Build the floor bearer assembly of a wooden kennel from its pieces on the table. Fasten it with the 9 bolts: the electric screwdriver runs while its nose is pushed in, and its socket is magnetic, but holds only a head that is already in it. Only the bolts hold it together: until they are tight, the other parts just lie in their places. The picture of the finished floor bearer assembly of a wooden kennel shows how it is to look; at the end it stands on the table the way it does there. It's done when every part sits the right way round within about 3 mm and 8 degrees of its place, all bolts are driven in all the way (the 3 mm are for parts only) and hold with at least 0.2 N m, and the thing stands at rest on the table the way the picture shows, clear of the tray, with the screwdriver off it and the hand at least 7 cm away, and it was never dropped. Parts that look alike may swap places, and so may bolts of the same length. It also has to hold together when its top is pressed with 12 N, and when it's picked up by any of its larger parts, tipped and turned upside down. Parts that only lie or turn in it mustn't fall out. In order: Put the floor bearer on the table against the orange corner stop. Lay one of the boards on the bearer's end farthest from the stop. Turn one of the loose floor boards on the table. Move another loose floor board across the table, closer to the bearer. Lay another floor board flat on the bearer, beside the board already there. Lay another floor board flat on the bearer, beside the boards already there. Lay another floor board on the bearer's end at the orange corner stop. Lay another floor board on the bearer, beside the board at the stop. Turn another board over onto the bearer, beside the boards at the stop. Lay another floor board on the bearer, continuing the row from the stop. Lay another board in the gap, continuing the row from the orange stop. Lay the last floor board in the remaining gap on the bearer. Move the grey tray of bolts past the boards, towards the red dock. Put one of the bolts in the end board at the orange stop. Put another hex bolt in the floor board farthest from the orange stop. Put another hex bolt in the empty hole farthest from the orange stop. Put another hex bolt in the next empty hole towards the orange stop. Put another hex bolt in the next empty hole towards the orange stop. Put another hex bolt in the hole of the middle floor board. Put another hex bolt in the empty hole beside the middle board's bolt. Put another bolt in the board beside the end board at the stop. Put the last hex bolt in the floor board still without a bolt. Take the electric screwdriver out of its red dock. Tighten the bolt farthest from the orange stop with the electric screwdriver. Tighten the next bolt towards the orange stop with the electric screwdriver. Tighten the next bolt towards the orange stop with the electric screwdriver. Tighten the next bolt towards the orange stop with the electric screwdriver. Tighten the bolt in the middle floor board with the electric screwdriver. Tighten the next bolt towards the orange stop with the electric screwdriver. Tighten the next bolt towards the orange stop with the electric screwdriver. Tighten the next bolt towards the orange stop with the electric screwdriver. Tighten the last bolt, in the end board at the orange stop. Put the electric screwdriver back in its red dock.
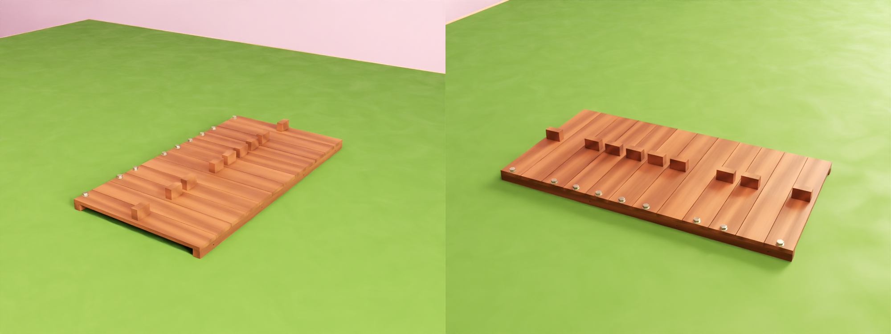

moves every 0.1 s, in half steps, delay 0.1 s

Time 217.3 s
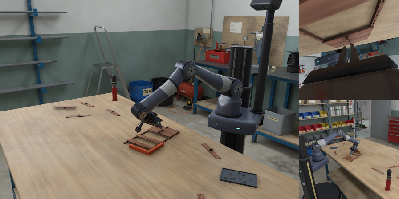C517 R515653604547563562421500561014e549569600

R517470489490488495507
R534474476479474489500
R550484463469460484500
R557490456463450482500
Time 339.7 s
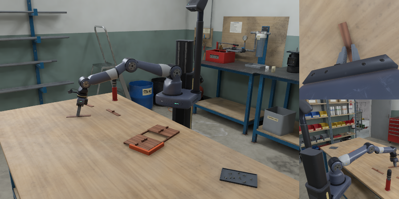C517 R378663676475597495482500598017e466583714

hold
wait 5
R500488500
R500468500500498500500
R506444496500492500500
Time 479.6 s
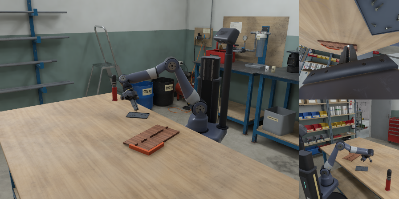C517 R479647651538571441541544580006e537579693

R491500424491448545500
R489498427491448543500
R489496425491446543500
R489496423489444541500
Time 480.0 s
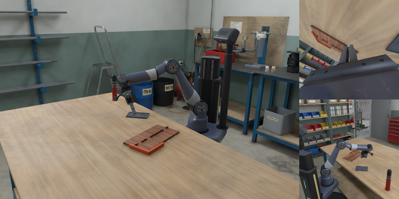C517 R477647634535580451490555583006e536581684

R489500425488444539500
R487500425490446539500
R489498425490446539500
R491498422488444539500
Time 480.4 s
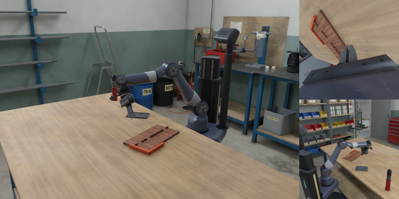C517 R474647618529586458442551564006e534585674

R491498420488442539500
R491498418490442539500
R491502416490442537500
R488506415490442537500
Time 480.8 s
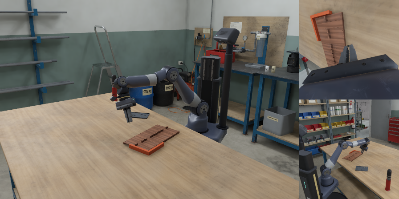C517 R472647600522590463409532526006e532591664

R486510409490442537500
R488514407490444535500
R493526422490452531500
R496536444492460525500
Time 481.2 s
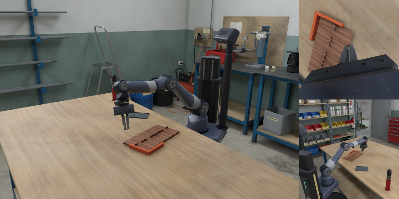C517 R469651580513592464402508484006e529602652

R498536470495474516500
R499532490
R500520500
hold
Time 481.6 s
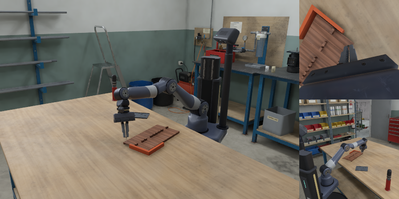C517 R469658576511593464404500472006e529604650

hold
hold
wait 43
R500500502
R498502500500498502500
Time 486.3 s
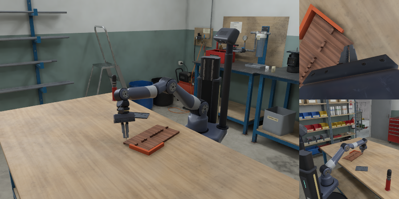C517 R469658576511593464404500473006e529604650

R496506500
R496504500498500502500
R496502502498500502500
R498502500
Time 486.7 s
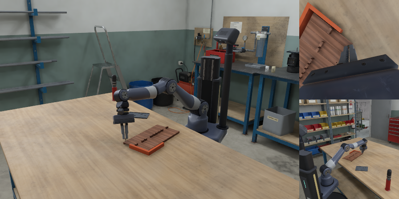C517 R467660576510592463404499472006e528604650

R498504500
hold
R500498502
hold
R502500500
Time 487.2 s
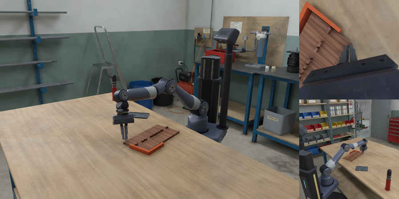C517 R467660576509593463404499472006e528605650

hold
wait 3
R502500502
hold
hold
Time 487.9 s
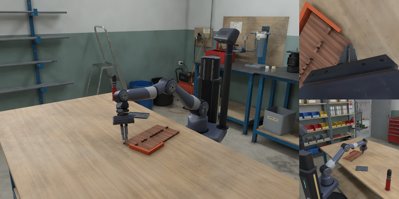C517 R467661576509592463404499472006e528604650

hold
R500502502
hold
hold
hold
R500504502
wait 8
R500502502
R498498502
R498496502500500502500
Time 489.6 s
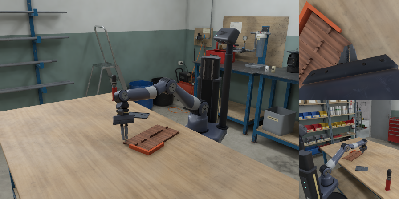C517 R467661576510592463404499472006e528605650

hold
R502496502
hold
hold
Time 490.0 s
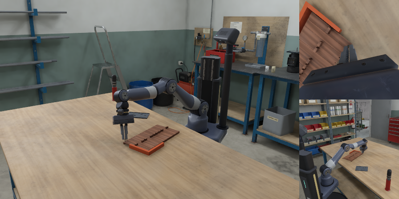C517 R467660576509592463404498472006e528604650

R502500502
hold
R502500500
R502500500
R502500502
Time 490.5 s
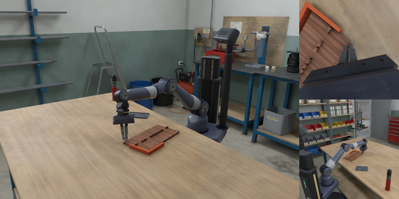C517 R467661576509592463404498472006e528604650

R502500502
R502502502
hold
R500502502
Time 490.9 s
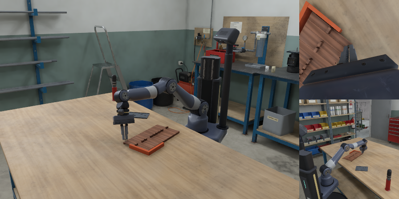C517 R467661576509592463404498472006e529603650

R500504502
hold
R500504500
R500506500
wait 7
R500504500
R500500502
R500498502
R500496502
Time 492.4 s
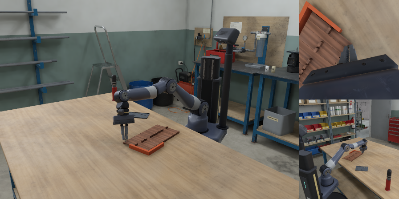C517 R467661576509592463404498472006e528604650

hold
R500498500
hold
hold
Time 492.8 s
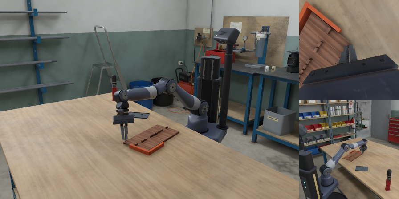C517 R467661576509592463404498472006e528604650

hold
R500500502
hold
R502500502
R502502502
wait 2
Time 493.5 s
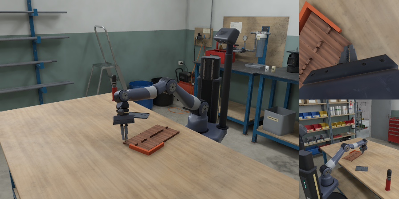C517 R467661576509592463404498472006e528604650

hold
R502504502
hold
hold
R502506502
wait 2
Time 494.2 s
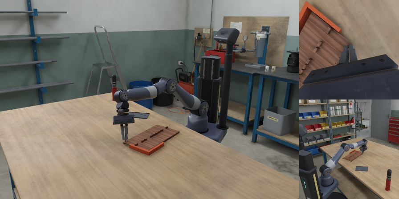C517 R467661576509592462404497472006e529603650

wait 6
R502502500
R502498502
hold
hold
hold
hold
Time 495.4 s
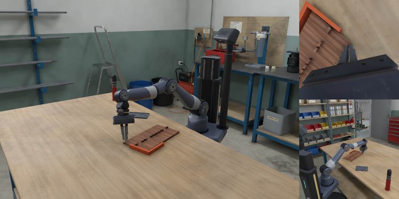C517 R467661576509592463404498472006e529604650

hold
hold
R500500500
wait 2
R500502500
hold
R500504502
hold
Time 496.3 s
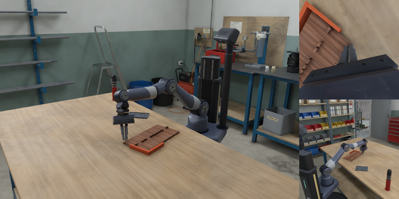C517 R467661576509592463404498472006e528604650

hold
R500498502
hold
R500498502
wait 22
R500500502500500500505
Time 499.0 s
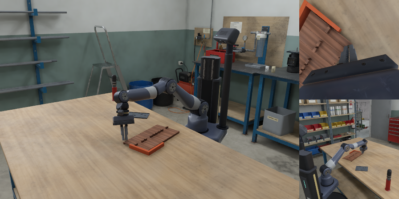C517 R467662576509592463404498472006e528604650

hold
hold
hold
R502496502
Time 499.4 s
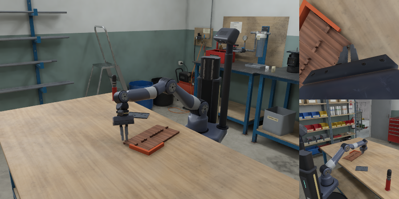C517 R467662576509592463404498472011e528604650

R502494502
R502490502
R500484502
R502480504
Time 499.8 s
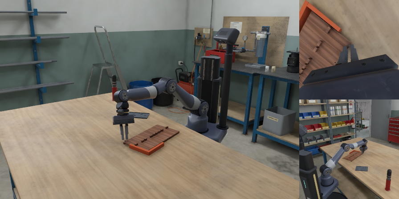C517 R467660576509592463404498472011e528604650

R504478506
R504476506
R504480506
R504486504
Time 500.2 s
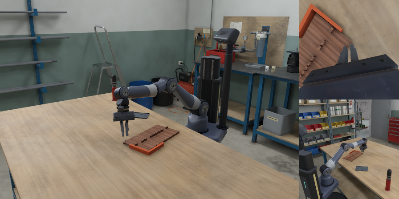C517 R468656577509592463404498472011e529602651

hold
hold
hold
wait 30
R502484506500502500500
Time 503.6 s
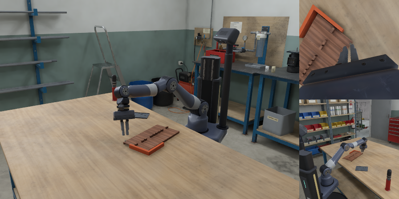C517 R468655577509592463404498472011e529602651

R505468514502508500500
R508466534504520500500
R513476553506532502500
R517484575508544501500
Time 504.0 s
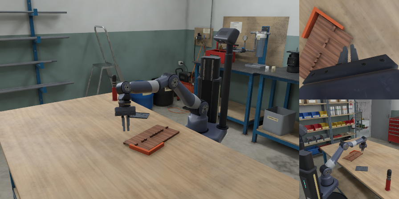C517 R469649584503593465401498486011e535593656

R520492591510554501500
R521498601508560503500
R523502603508562505500
R521502605507564508500
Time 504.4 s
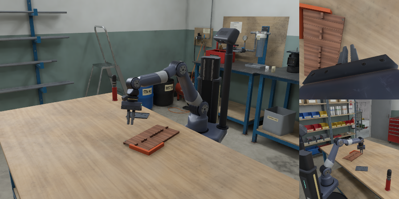C517 R474649605487595473405496530011e549577669

R519498603505566508500
R517496601503566510500
R517494601503564512500
R519494601499560512500
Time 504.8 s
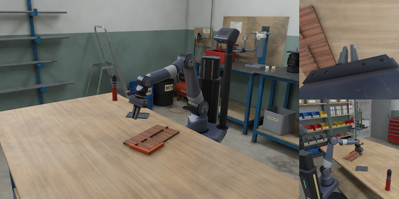C517 R478648627469594486431488571011e563569680

R519494605497560514500
R519496605495558514500
R519498603493554514500
R517500603491550517500
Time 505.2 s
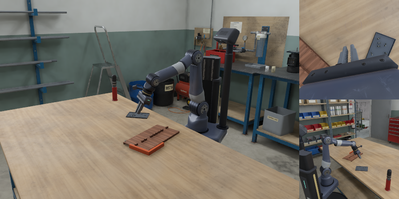C517 R482648650455589498469486594011e577565690

R516500599491546517500
R516498597489540517500
R516498595489536517500
R514500585489530513500
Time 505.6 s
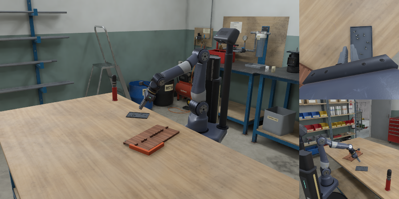C517 R485648672444583507502493600011e589564697

R511504569491524509500
R509512550494516506500
R508518528496510504500
R503512512498506502500
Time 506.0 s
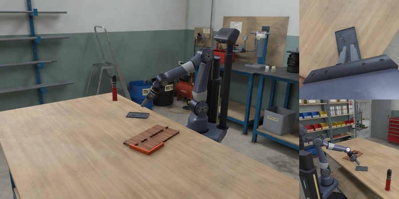C517 R488650683441580510515499599011e594564699

R500504502
hold
hold
hold
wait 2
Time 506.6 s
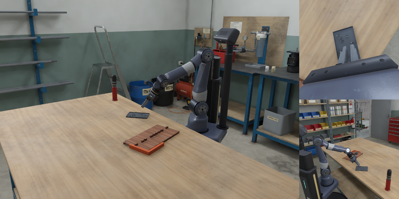C517 R488651683441580510516500599011e594564699

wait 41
R498506500
R494516502
R494522502
R496524500500498502500
R496526500
